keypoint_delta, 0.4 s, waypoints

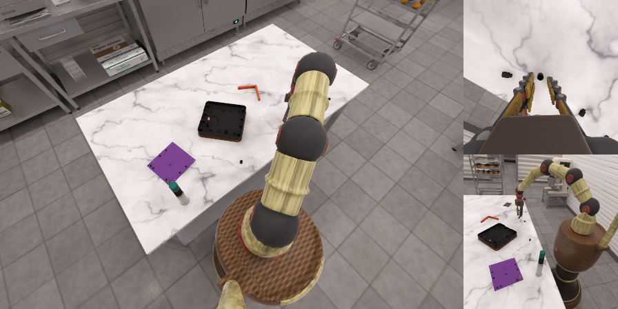R 331 930 769, 0 100 0, 20 0 98, 30. Base. Camera 983, 0 88 48, 100 0 0

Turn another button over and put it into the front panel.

R499517499
